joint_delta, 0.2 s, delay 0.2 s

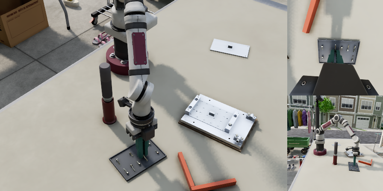R joints 44 51 85 -11 47 -41, 349 -328 27, 5 -2 -100, -28 -96 0, 6. Camera 716 -785 821, -45 57 -69, 77 63 1

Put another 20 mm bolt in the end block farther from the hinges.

R420425517346617548494
